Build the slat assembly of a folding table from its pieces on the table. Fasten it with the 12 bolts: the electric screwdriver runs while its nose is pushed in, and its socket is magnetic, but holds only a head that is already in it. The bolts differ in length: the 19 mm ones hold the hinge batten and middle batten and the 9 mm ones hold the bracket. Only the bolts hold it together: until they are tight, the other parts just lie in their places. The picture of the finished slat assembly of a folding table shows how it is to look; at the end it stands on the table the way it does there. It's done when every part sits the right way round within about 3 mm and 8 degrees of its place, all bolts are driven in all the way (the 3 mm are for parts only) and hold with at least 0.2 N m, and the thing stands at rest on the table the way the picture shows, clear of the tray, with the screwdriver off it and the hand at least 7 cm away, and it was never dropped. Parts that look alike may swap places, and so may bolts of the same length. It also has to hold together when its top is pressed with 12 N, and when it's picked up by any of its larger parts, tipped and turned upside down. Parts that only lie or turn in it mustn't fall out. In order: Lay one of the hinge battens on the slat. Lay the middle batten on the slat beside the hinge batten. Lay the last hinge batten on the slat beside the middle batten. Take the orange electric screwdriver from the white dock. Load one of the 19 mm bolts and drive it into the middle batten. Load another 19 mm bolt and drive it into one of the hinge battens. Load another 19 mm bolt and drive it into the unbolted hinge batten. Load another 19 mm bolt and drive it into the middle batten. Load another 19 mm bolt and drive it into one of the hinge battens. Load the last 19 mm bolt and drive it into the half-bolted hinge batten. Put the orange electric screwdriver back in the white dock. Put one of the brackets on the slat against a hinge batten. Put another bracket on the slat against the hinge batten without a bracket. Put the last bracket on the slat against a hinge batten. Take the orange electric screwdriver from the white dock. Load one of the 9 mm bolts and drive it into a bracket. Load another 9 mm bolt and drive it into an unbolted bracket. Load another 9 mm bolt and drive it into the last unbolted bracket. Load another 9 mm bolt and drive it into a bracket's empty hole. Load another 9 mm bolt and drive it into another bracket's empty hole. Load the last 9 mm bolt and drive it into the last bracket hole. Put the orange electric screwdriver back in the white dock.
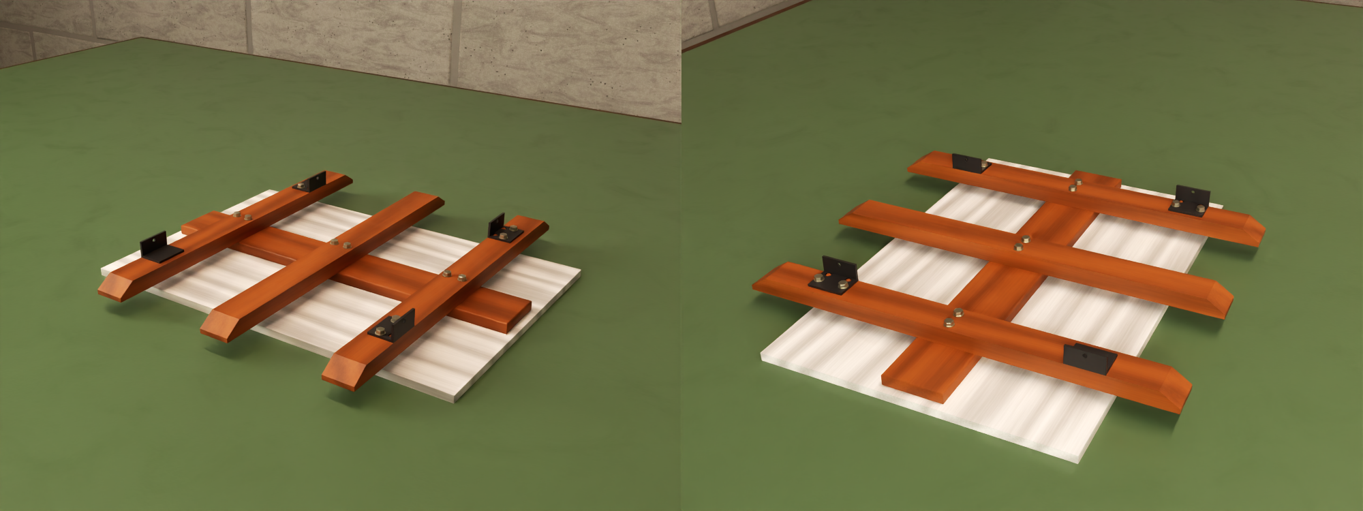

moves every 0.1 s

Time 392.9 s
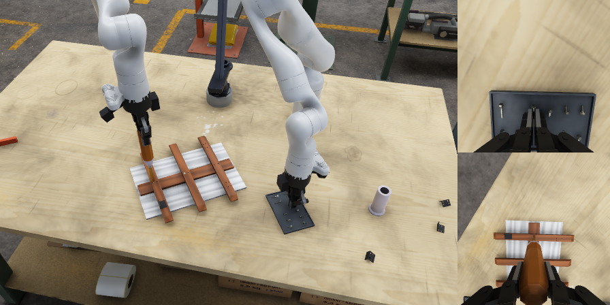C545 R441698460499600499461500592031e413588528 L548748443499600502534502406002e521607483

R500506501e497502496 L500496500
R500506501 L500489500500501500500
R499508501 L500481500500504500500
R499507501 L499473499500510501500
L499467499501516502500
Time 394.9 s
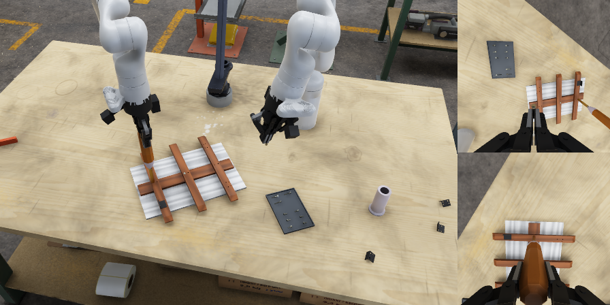C545 R441700460499600499461500592031e412588527 L524683444479597508406482469002e551581513

L463485504495527507500
L462490505495527507500
L462496505494526507500e493502497
L462504505493526507500
L463510504492526508500
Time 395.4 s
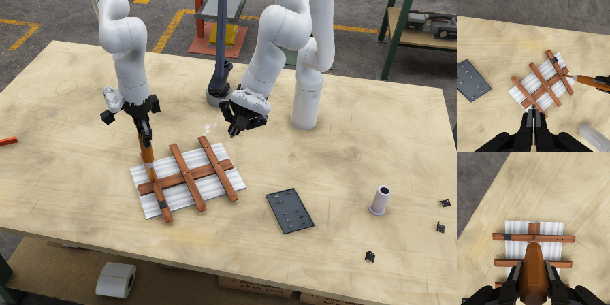C545 R441700460499600499461500592031e412588527 L500679446471595510408469526002e548582512

R499506501 L465516504492526508500
L468520504492525508500e498505486
L471524503492524507500e505505481
R500506501 L475528503491524508500e511506476
L478532503491525508500e514508472
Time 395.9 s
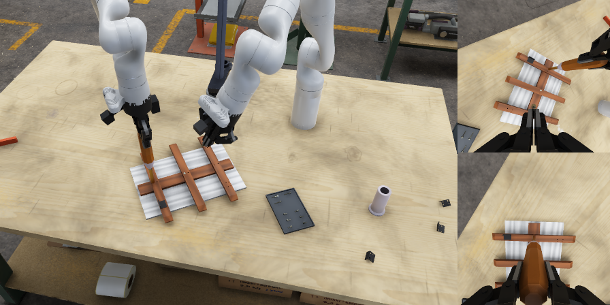C545 R441700460499600499461500592031e412588527 L485690448465593512433466565002e548585503

L481535502490525509500e516511468
L484536502490525509500e519514464
L486538501489524509500e522518460
L489538501489524509500e525522456
L492539502489524509500e528528453
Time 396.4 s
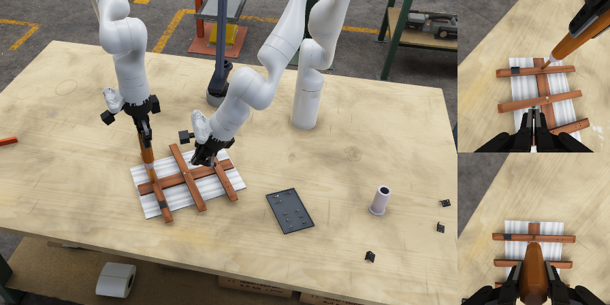C545 R441700460499600499461500592031e412588527 L475711450456589514481476595002e558594482

L493539501488524509500e530534452
R499506501 L494540500488524509500
L496539499488522509500
L498538500490519508500
L499533500493513505500
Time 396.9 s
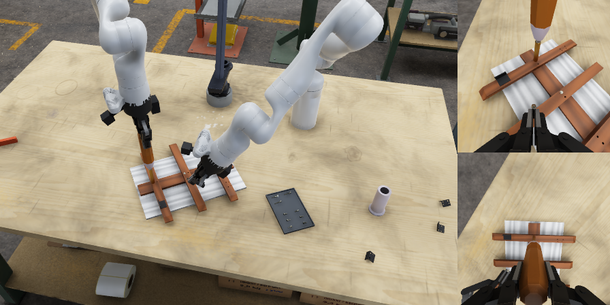C545 R441701460499600499461500592031e412588527 L472732451448584516523496597002e568612460

L500527500495508503500
L501519500
L501513501
L501508500
L501506501
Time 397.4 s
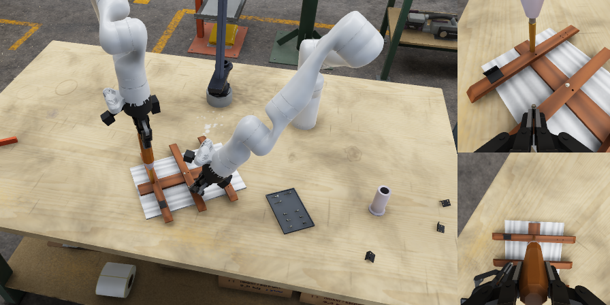C545 R441701460499600499460500592031e412588527 L472740451447584515528500596002e569620454

L501504500
hold
hold
hold
hold
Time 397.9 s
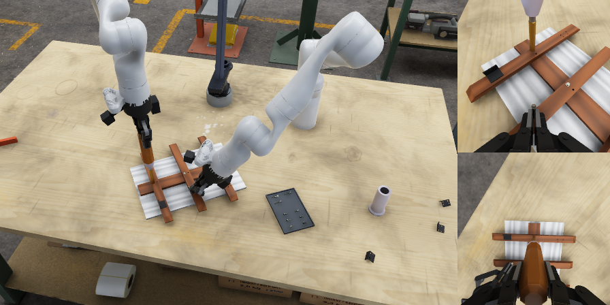C545 R441701460499600499461500592031e412588527 L473740451447584515527500596002e569620454

hold
hold
hold
hold
hold
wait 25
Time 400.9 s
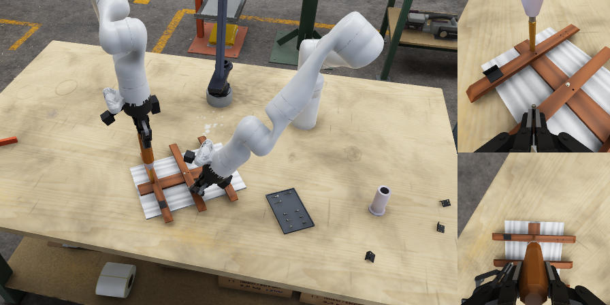C545 R441701460499600499461500592031e412588527 L473740451447584515528500596002e569620454

hold
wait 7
R499504501
R500502501
R500498500
R500493500
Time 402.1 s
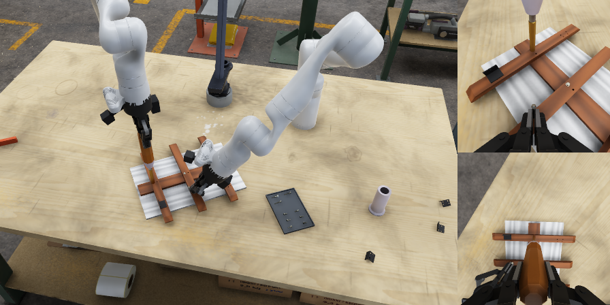C545 R441700460499600499461500592031e412588527 L473740451447584515528500596002e569620454

R502483501500501498500
R505470502499502496500
R511462504498503493500 L500501500
R517460508498504490500 L500499500
R525460511496505488500 L502493501
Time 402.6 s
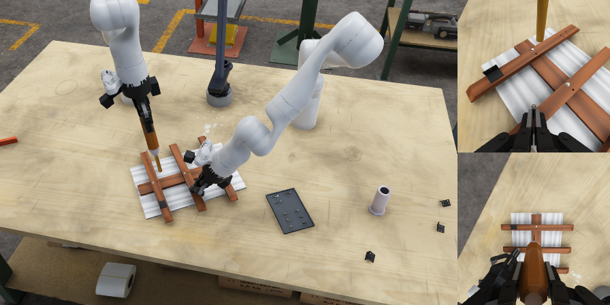C545 R445685462509600497465506594031e410584536 L473740451447584515527500596002e569620454

R530465513496506487500 L505484501500501500500
R537471516497506486500 L514475502501502501500
R540476517497506486500 L523471504503502502500
R543480518497506485500 L533473506504503502500
R544485519497506485500 L540478509504504503500
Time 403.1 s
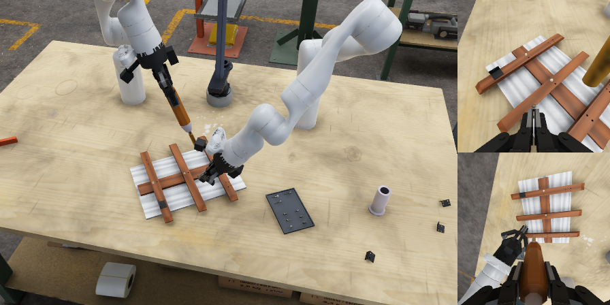C545 R465671471533594488480520596031e408579551 L482728453447582519530498595002e580613460

R544491518498506485500 L546483511505504503500
R545497516498506485500 L550488512506504503500
R545505514498505485500 L551491512505504503500
R543512512498504485500 L552493512505505503500
R537519507499504487500 L551494512505505503500
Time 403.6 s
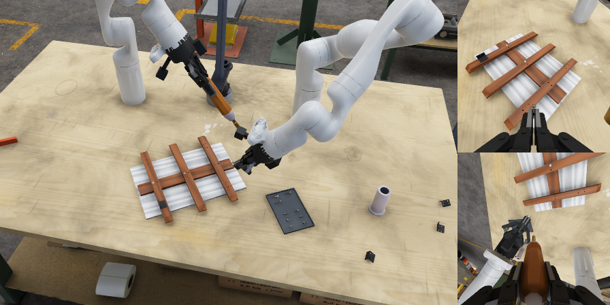C545 R489671479555581480495527596031e408578558 L509721458444578529537493593002e606613468

R530522501499504490500 L552494513506504503500
R522520498499502494500 L548493513505504503500
R515516498500501497500 L543493512504504503500
R510510498 L533495510504503502500
R506506499 L523497507503502501500
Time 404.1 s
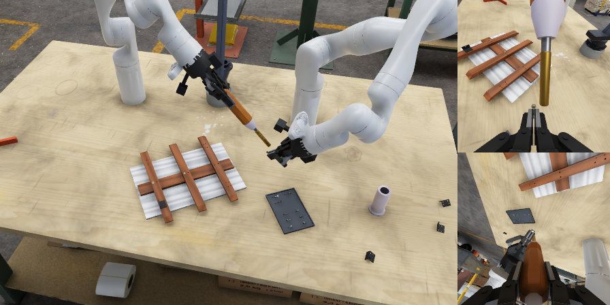C545 R500681479562575477502527596031e409580550 L533718464442572537543488590002e624616478

R502502499 L511498504
L504499501501501500500
L501499500
hold
hold
hold
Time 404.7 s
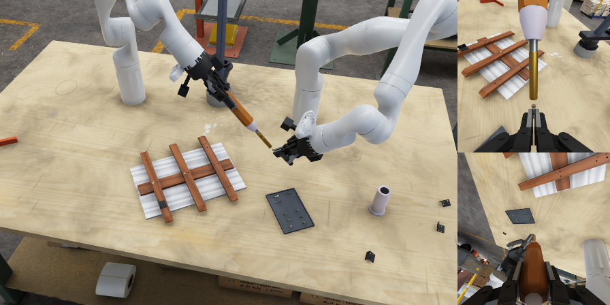C545 R501682479562575477502527596031e409580549 L536717465442571539544487589002e625616479

R500499500499500499500
hold
hold
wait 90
R501500500
hold
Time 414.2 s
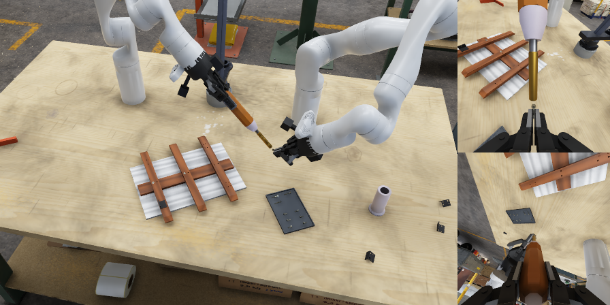C545 R501682478562575477502528596031e409580549 L536717465442571539544487589002e625616479

R502501500
R502501499
R503503499
R503502499
R503502500
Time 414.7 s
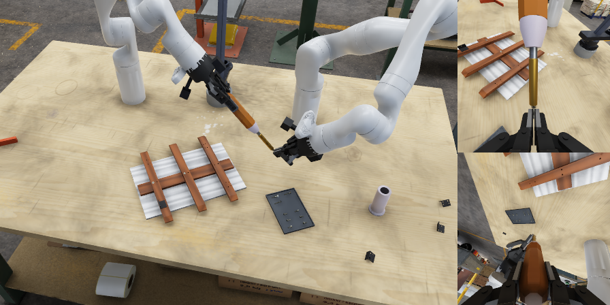C545 R502683478562575477502528596031e410581547 L536717465442571539544487589002e625616479

R503502499 L500500500500500500507
R503503499
R504504499
R504504499
R504503499
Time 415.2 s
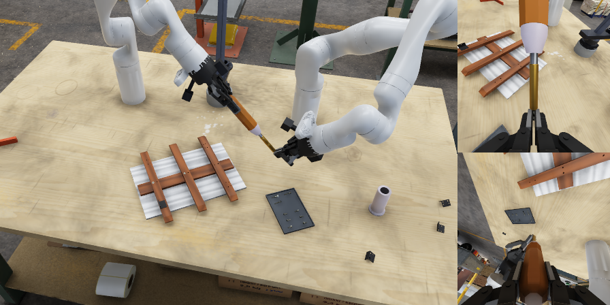C545 R503685478562575477502528596031e410581545 L536717465443572539544487589002e625616479

R504503500
hold
hold
R501500500
R500499500
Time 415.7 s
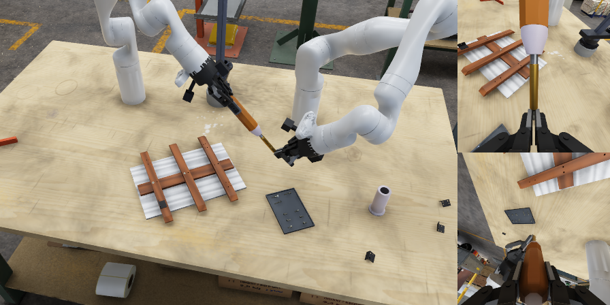C545 R504685478562575477502528596031e411581544 L536718465443572539544487589003e625616479

R499498501
hold
R500499501
hold
hold
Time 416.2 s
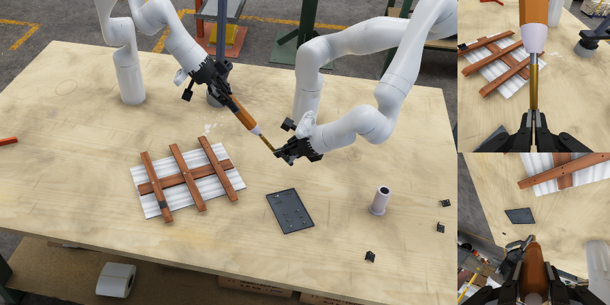C545 R503685478562575477502528596031e410581545 L536717465443572539544487589002e625616479

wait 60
R501499500
L499500500500500500514
R500498500 L499500500500500500503
hold
hold
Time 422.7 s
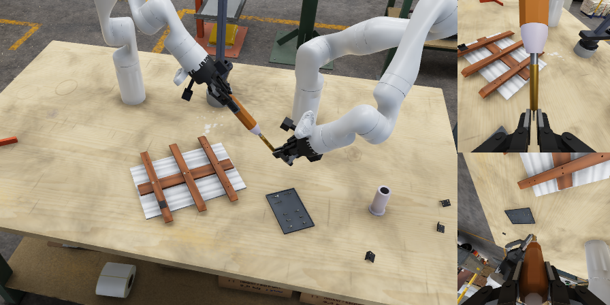C545 R503684478562575477502528596031e410581546 L535717465443572540545487589008e625616479

R499498500
L502499499
L504496498
R499497500 L507492495501499499500
R498496500 L509489492502497498500
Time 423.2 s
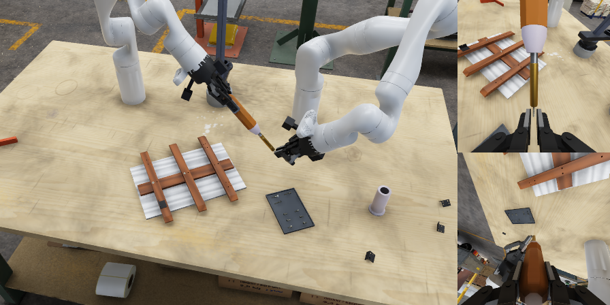C545 R503684478562575477502528596031e410581546 L537715464443572539544486589008e625615480

R494493501500500501500 L510490491504493495500
R490491502501500504500 L508492490507488491500
R488492503503500507500 L503496493508487490500
R489496502504500510500 L501500494508487490500
R488498501504500513500e516500505 L500502496508486490500
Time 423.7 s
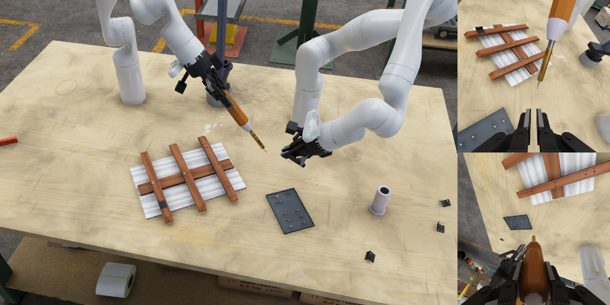C545 R498681479554582480499524597031e412580551 L540712460446575537523471593008e619609483

R489500501505500516500 L500503495507485489500
R488503501506500518500 L499504496508485489500
R488506500507500520500e527508484 L499503496508484489500
R488507499507500521500 L499504496508483489500
R489509499507500521500 L499504496508482489500
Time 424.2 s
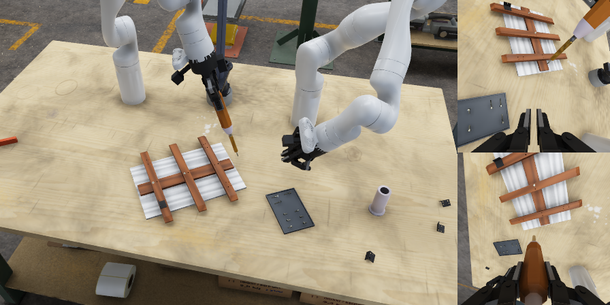C545 R492683479527596490494512599031e425582545 L540714457451580534491457590008e609602483

R490513499506500519500 L499505495509481488500
R492516499505500516500 L499505495509479487500
R496517500504500510500 L498505495508478487500
R498516500502500504500 L499505495508478487500
R499511500 L498505495508478487500
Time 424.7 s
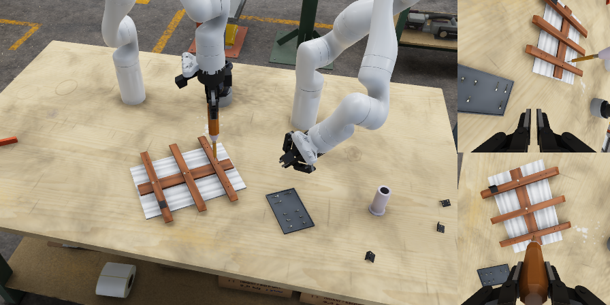C545 R488691479499600500492500600031e437589536 L539718454458586530445450567008e598597484

R500505500 L498505495507478488500
R500501500 L498506496507478488500
R500500500 L499506495507477488500
R500500500500500501500 L498505495506477489500
L499505496506476489500
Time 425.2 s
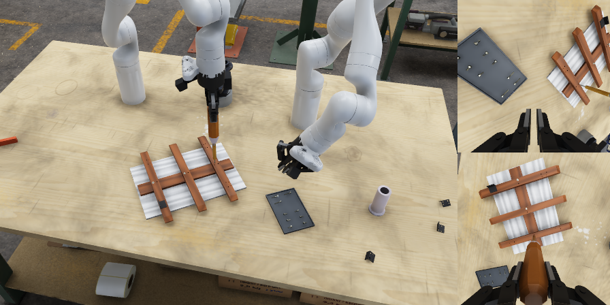C545 R488693479499600500492500600031e437589536 L539721451465590526416458533008e587594484

L498505496506476489500
R500498500 L498505496505476489500
L498505495504476489500
L498506496504476490500
L498506496504476491500
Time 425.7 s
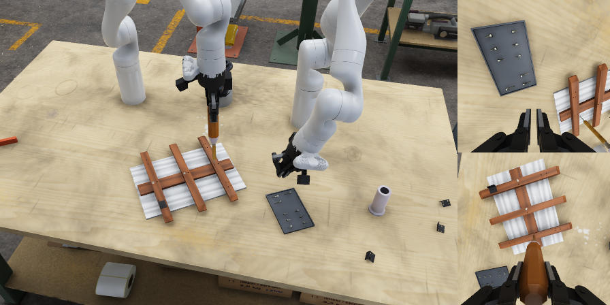C545 R488693479498600500492500600031e438589536 L539724449473594521404476483008e576592485

L499505496504476491500
L499505496503477491500
L499506497503477491500e474498503
L498506496503476491500e467498504
L498506495502475492500e465499505
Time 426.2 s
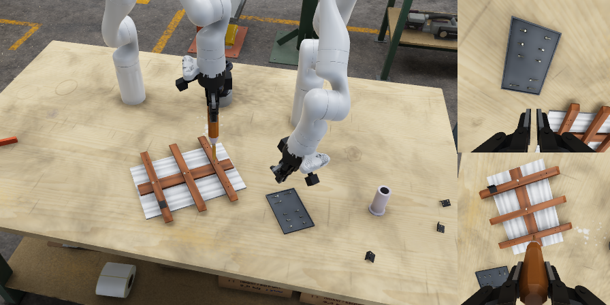C545 R488693479498600500492500600031e438589536 L538727447480597517419494441008e563591486

L498506496502475492500
L498506497501475492500e474501505
L498506497501476492500
L499506497501476493500e473502505
L499506496500476493500
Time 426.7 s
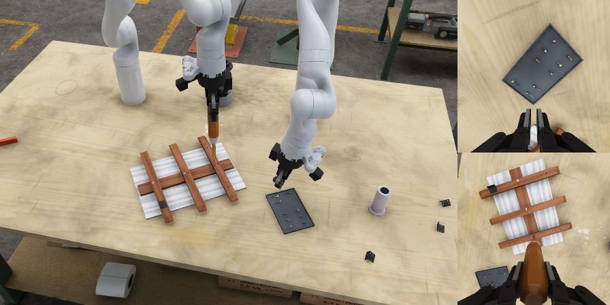C545 R488693479498600500492500600031e438589536 L538730446487598512455504411008e549591489

L498506497500475494500
L498506497499475494500
L499507498499475494500
L499507498499474494500
L500507498498474494500
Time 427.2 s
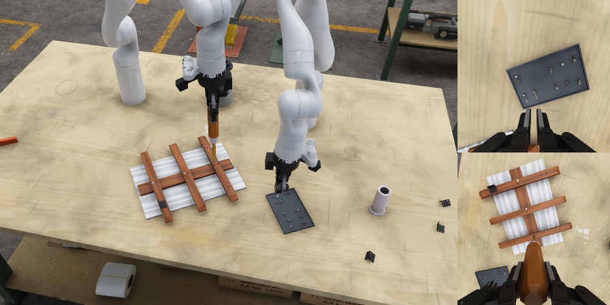C545 R488693479498600500492500600031e438589536 L537733445494600506502506400008e537593491

L499508498498477495500
L499510499498481496500
L500513499499486497500
L499515500499492499500
L500514499
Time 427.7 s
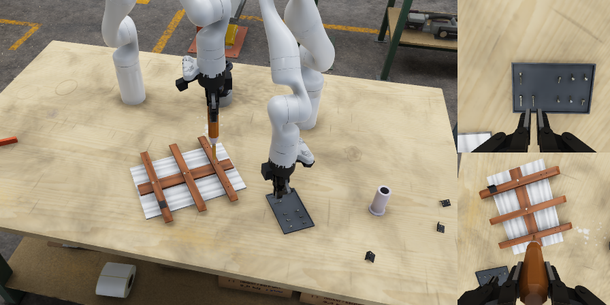C545 R488693479498600500492500600031e438589536 L536739445499600502533502406008e528598490

L500509500500499500500
L501505500
hold
hold
hold
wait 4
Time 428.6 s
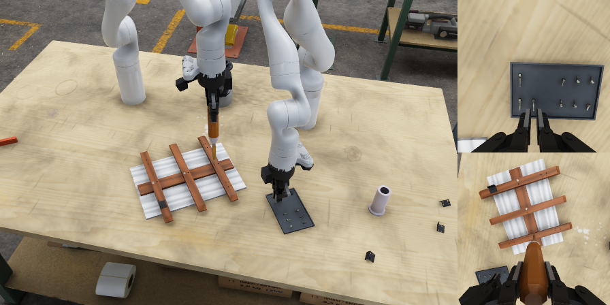C545 R488693479498600500492500600031e438589536 L537742445499600502534502406008e528599488

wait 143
L500501500
R500500500 L500502500
R500501500 L500505500
R500502501 L500507500
R500503501 L500508500
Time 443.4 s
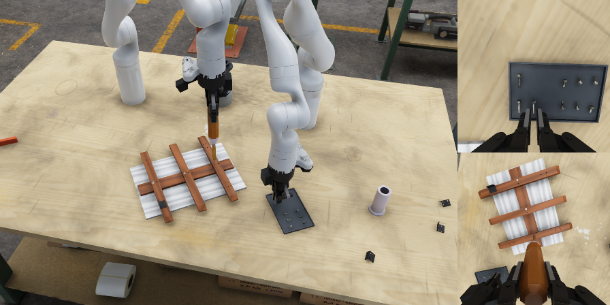C545 R488694479498600500492500600031e438589536 L536744445499600502534502406008e527600487

R500503500 L500508500
R500502500 L500507501
R500501500 L500504501
R500501500 L500503500
R500501500 L500503500
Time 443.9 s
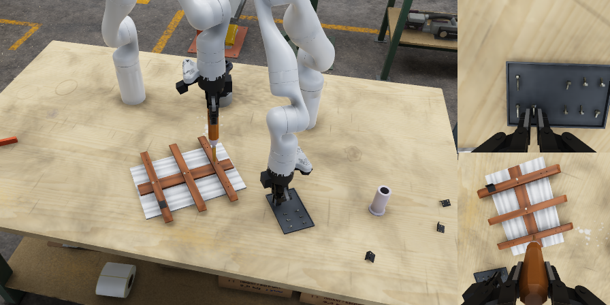C545 R488695479498600499492500600031e438589535 L536747445499600502534502406008e527602485

R500501500 L500502500
L500501499
R500500500
hold
hold
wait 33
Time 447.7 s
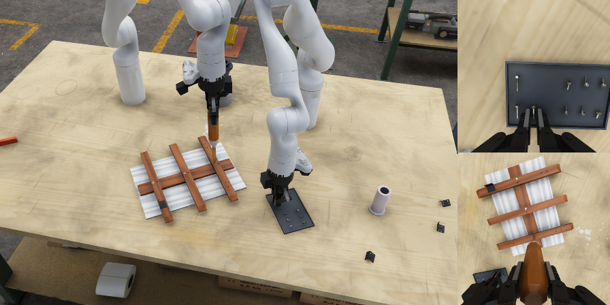C545 R488696479498600500492500600031e438590535 L536748445499600502534502406008e527602484

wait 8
L501501500500500500495
R500500500
R500502500
R500504500 L500501500500500500493
R500505500 L500500501
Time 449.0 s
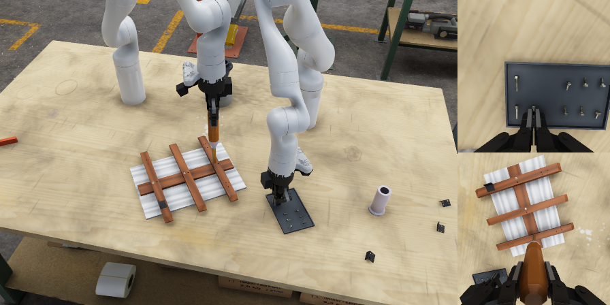C545 R488697479498600499492500600031e438590535 L537748445499600502534502406002e527602484

R500505500 L500498501
R500505501 L500494500
R499505501 L499488497500502500500
R499507501 L498485492500506501500
R499507501 L497483484500512502500
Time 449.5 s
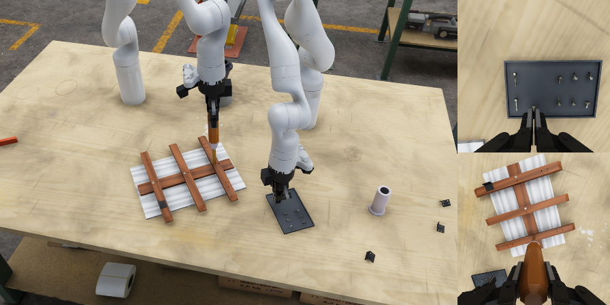C545 R488699479498600499492501600031e439590535 L536743444498600502530502405002e528600487

R499507501 L497484477501518503500
L495484471501523505500
L494486469501526506500
L492486468500528506500
L491486468499528506500
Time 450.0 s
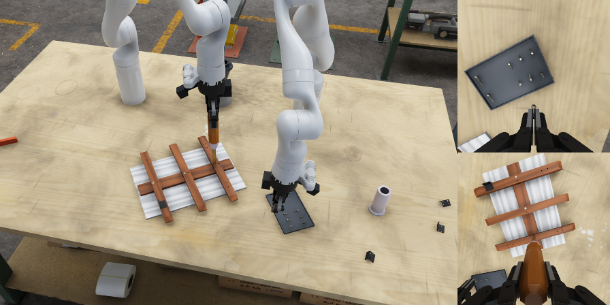C545 R488699479499600499492501600031e438590535 L533734426491599505481503402002e538600480

L489486467499527507500
L487487468499527507500
R499506501 L485487469498527507500
L484487471497527507500
L483487472496526507500
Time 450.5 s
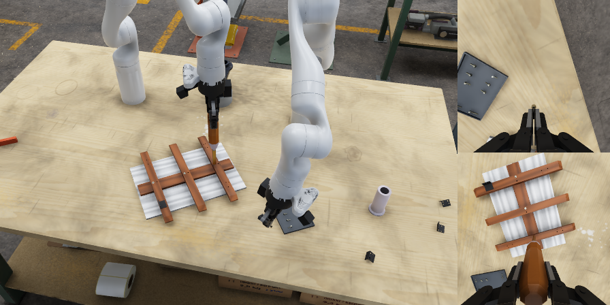C545 R488699479499600499492501600031e439590535 L525727409482598509435495424002e546605470

L480487474496526508500
L477487476496526508500
R499506501 L475488478495526508500
L472488481494526508500
L470489485494526508500
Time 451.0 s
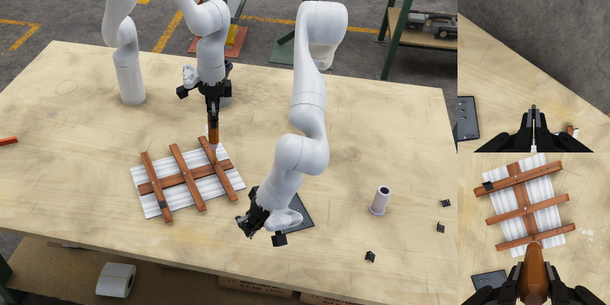C545 R488700479499600499492501600031e439590535 L512720397474596511409479465002e550613461

L468491490494526508500
R499506501 L466494496493526509500
L466496502493526509500
L467497506492525509500
R499506501 L468499513491525509500
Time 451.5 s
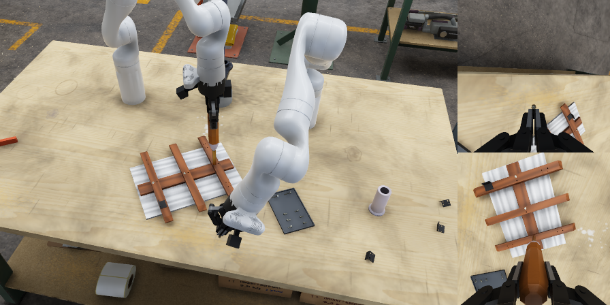C545 R488700479499600499492501600031e439590535 L493717397465593514408463515002e550619457

L470502519491525509500
L474504523491524510500
R500506501 L478506526491524510500
L482508529490524510500e519495501
L483508531489524510500e525496499
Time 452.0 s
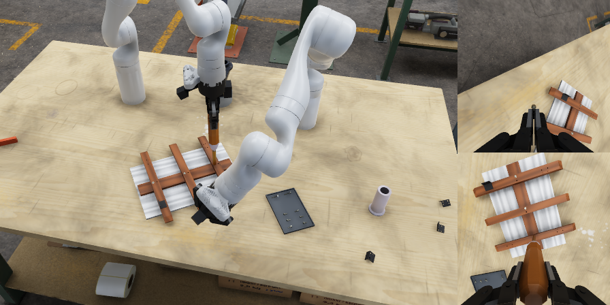C545 R488700479498600499492501600031e439590534 L480720410456588516434456560002e554617458

L486509532489523510500e529499497
L489509533489523510500
L492510532488523510500
L493511532488522510500
R499506501 L495512533488522511500
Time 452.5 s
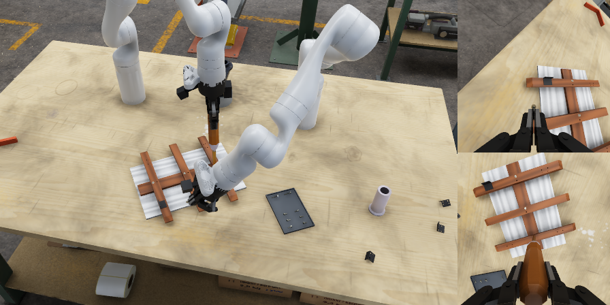C545 R488700479498600499492501600031e439590534 L474725428447583517474465590002e566617456

L497512534487522511500
L499512534487522511500
L499513534487521510500
L500515530487519510500
L501516525489516509500
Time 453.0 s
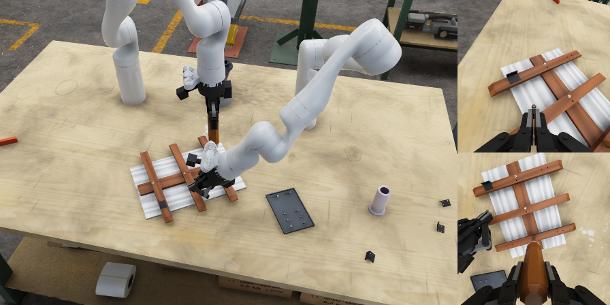C545 R488700479499600499492501600031e439590534 L473732446439577520516488598002e579623452

L501517517493510506500
L500516511496506503500
L500513505
L500510501
L500507500
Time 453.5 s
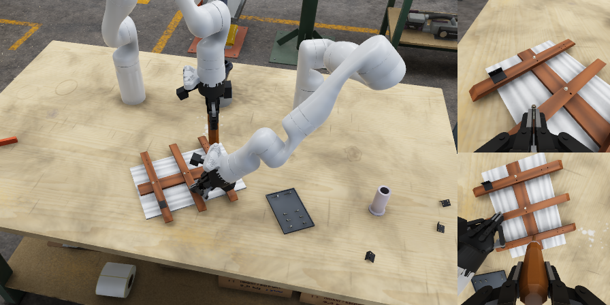C545 R488700479498600499492501600031e439590534 L473739450437575520525494597002e582631448

L500505500
R500505501 L501503500500500500500
hold
hold
hold
R499505501
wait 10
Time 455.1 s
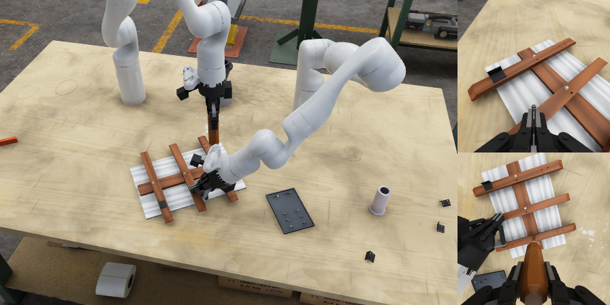C545 R488701479498600499492501600031e439590534 L473740450437575520525494597002e583632447

hold
hold
hold
hold
hold
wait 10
